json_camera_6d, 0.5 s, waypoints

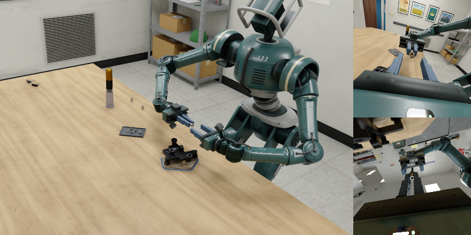R 54 25 1631, 62 41 -67, 78 -26 56, 10. L 89 49 1596, -62 -40 67, 78 -26 57, 47. Base. Camera 948, 6 -88 -48
{"right": {"position": [0.054, 0.025, 1.631], "rotation": [-0.058, 0.876, 0.479, 0.784, -0.257, 0.564], "gripper": 0.010}, "left": {"position": [0.089, 0.049, 1.596], "rotation": [0.054, -0.877, -0.478, 0.782, -0.260, 0.567], "gripper": 0.047}, "base": [0.000, 0.000, 0.000]}

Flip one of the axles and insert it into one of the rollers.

{"right": {"position": [0.054, 0.025, 1.631], "rotation": [-0.058, 0.876, 0.479, 0.784, -0.257, 0.565], "gripper": 0.007}, "left": {"position": [0.073, 0.037, 1.610], "rotation": [0.055, -0.877, -0.477, 0.782, -0.260, 0.567], "gripper": 0.030}, "base": [0.000, 0.000, 0.000]}
